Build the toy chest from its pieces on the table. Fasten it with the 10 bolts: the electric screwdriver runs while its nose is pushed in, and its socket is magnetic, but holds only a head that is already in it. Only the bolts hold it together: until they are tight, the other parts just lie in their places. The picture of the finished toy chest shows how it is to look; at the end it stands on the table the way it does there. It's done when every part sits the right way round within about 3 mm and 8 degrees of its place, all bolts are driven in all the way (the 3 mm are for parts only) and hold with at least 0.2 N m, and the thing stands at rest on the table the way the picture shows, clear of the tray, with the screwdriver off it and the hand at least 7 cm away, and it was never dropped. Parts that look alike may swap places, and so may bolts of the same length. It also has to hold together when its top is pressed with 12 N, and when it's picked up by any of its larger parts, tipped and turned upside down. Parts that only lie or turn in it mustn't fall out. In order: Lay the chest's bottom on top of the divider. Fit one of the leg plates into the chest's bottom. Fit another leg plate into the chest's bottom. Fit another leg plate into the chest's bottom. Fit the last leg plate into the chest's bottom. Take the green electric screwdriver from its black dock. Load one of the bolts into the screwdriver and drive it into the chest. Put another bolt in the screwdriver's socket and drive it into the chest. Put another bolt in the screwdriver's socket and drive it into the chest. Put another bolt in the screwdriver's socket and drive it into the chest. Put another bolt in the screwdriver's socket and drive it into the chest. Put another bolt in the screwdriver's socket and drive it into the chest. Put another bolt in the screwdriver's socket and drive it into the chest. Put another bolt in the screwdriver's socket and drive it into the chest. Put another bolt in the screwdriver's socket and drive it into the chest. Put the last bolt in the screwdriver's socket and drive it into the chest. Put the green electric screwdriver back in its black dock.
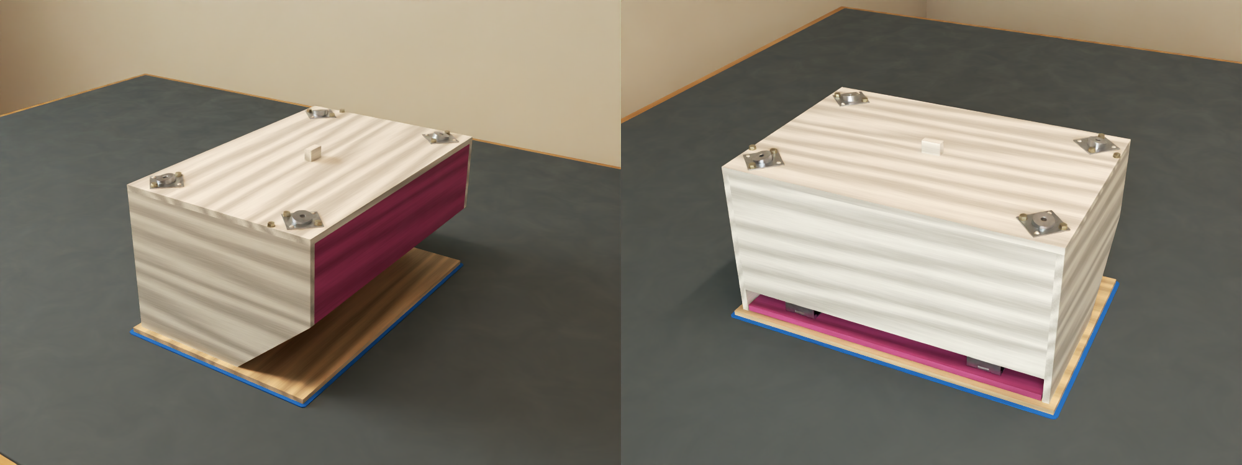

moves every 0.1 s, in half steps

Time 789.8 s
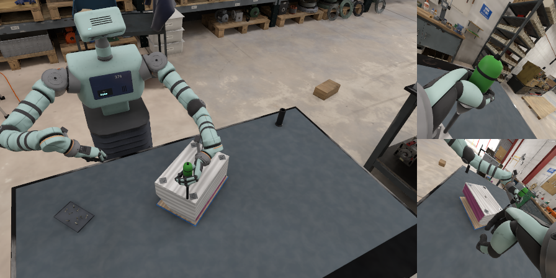C543 R403711439504598521600495505005t515527590i515552591m505537562e315696453 L482710416408522469466491594000t513465603i518461603m504462602e497708524

L500504502502500500500
hold
hold
hold
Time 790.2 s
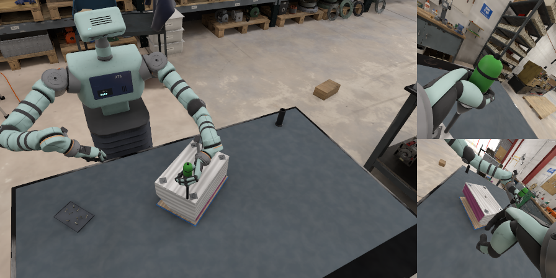C543 R403711439504598521600495505005t515527590i515552591m505537562e315696453 L482710416408523469466490594000t513465603i518460603m504462602e497708524

hold
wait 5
L500502504
L500500504
L500498502
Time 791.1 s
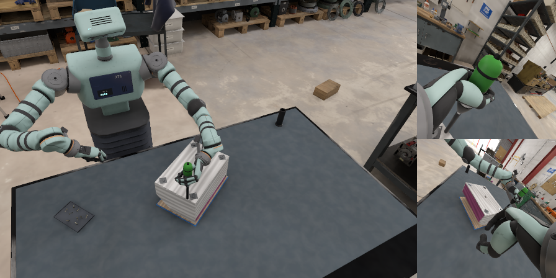C543 R403711439504598521600495505005t515527590i515552591m505537562e315696453 L482710416408523469466490594000t513465603i518460603m504462602e497708524

L500494502
L498492504
L498490504
L500480504
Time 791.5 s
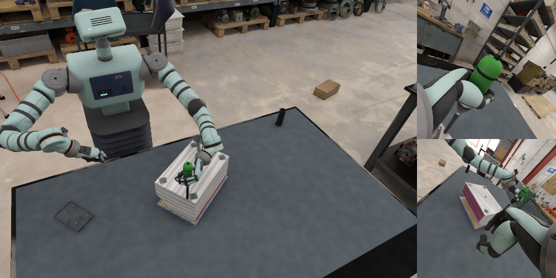C543 R403711438504598521600495505005t515527590i515552591m505537562e315696453 L482709416408523469466490594000t512465602i518460603m504462602e498707524

L500468504
L498454506
L496444504
L496450504
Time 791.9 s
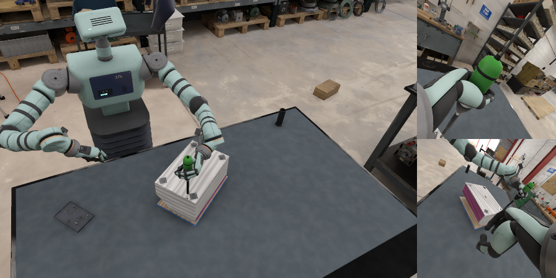C543 R403711439504598521600495505005t515527590i515552591m505537562e315696453 L482699416407522469467490594000t512465602i518460603m504462602e500704524

L498462502
L500478502
L500488504
hold
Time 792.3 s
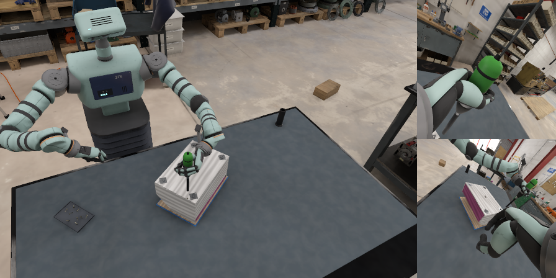C543 R403711439504598521600495505005t515527590i515552591m505537562e315696453 L482696416407522469467490594000t512465602i518460603m504462602e500701524

hold
L498496504
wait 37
R496500502
R490506500
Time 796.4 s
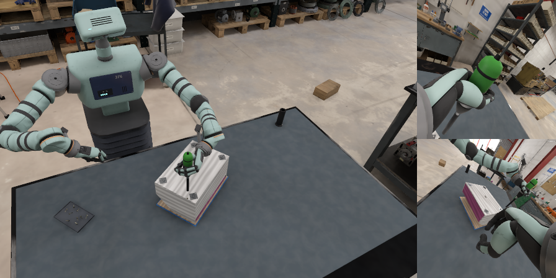C543 R403712439504598521600495505005t515527590i515552591m505537562e315696453 L482696416407522469467490594000t512465602i518460603m504462602e500701524

R482516498500502500500
R468530495500504500500
R454542489500506500500i500499500
R440554483500510502500t500503499i500497499m500500499
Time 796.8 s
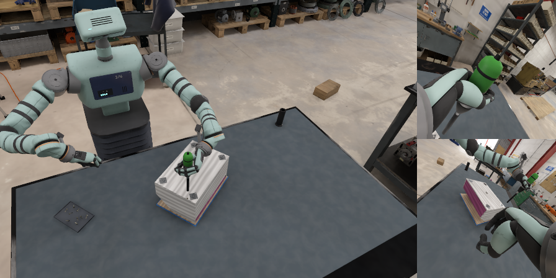C543 R396718437505598521600495502005t515527590i515552591m505537562e309700457 L482696416407522469467490594000t512465602i518460603m504462602e500701524

R432562481500510504500t500505498i501495498m500500497e457532533
R428566482500510502500t500507497i501493497
R428570482500510502500t501504498i501496498m500500497
R426570482498510504500t500498502i500502502m500500503
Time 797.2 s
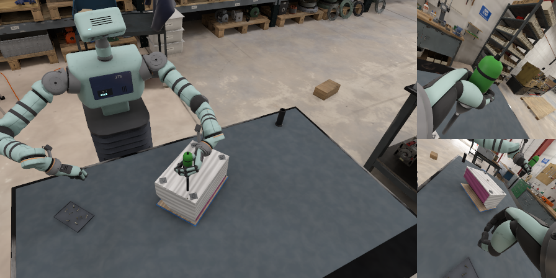C543 R381734432505598521600496494000t515533588i516546589m505537559e298706466 L482696416407522469467490594000t512465602i518460603m504462602e500701524

R428570484498510504500m500499503
R434572487500510504500
R438576489500508504500m500500501
R444580491498508502500
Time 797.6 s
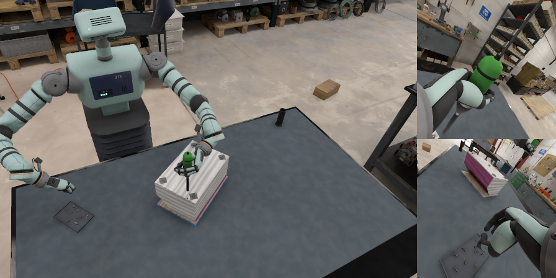C543 R367748429504598521599498488000t515530590i516549592m505536562e291712474 L482696416407522469467490594000t512465602i518460603m504462602e500701524

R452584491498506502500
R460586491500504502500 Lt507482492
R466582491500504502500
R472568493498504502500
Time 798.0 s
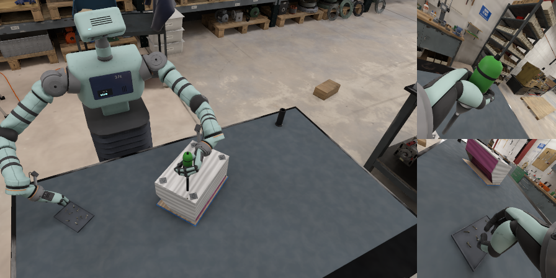C543 R356770426505598521599499483001t515529591i516549592m505536562e292720479 L482696416407522469467490594000t513465602i518460603m504462602e500701524

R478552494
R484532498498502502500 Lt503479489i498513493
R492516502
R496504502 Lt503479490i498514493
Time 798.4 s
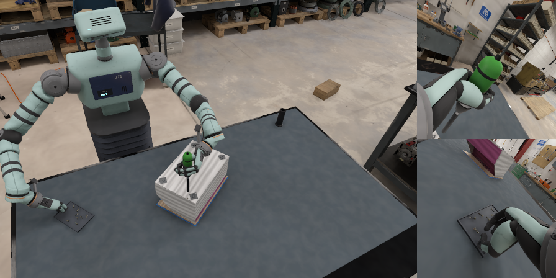C543 R352779425504598520598500482001t515529591i516549592m505536562e293723481 L482696416407522469467490594000t512464601i518460604m504462602e500701524

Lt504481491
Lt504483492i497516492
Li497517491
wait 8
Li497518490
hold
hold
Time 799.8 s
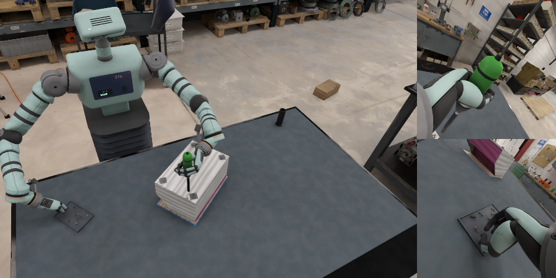C543 R352779425504598520598500482001t515529591i516549592m505536562e293723481 L482696416407522469467490594000t512463601i518459604m504461602e500701524

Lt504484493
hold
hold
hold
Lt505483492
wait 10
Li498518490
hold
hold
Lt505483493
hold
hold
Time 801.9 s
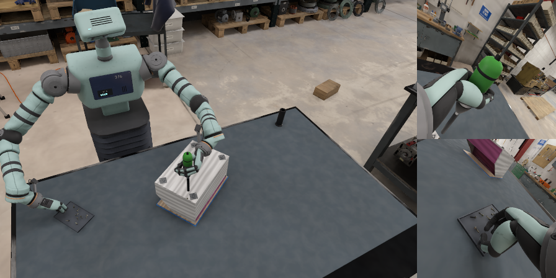C543 R352779425504598520598500482001t515529591i516549592m505536562e293723481 L482696416407522469467490594000t512464602i517459604m504462602e500701524

hold
hold
hold
hold
hold
Li498519489
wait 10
Ri500501500
R504500506500508500500 Lt506483492
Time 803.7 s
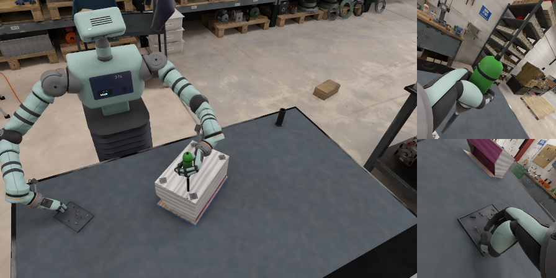C543 R352779425504598520598500482001t515529591i516550592m505536562e293723481 L482696416407522469467490594000t512464602i518460604m504462602e500701524

R508504512500518500500t500499500i499501500
R512508520500526500500t500498500i499502500e491516528
R517510524498532500500
R512512518498526500500
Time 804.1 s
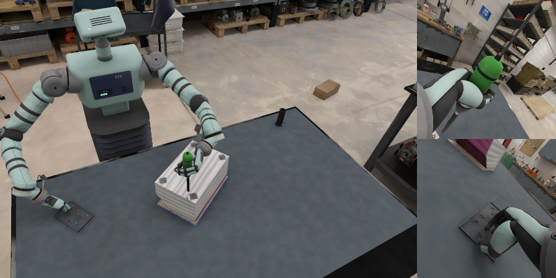C543 R355782428508598518592500462004t515528591i515552592m505536562e291726486 L482696416407522469467490594000t512464602i518460604m504462602e500701524

R506512510500512498500
R502508504 L500496502
R500504502500496500500
R496500502500484500500
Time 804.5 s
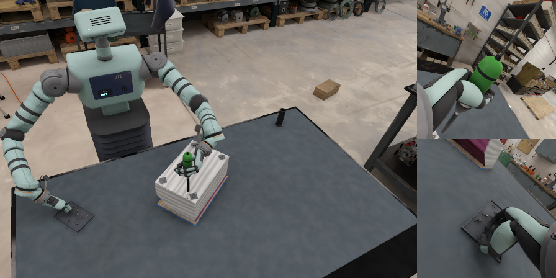C543 R356784429509598519592499460004t515527591i515552592m505536562e291727488 L482696416407522469467490594000t512464602i518460604m504462602e500701524

R494498504500472500500
R494496506500464500500 Li498519489
R494496504500462500500
R492496502500464500500
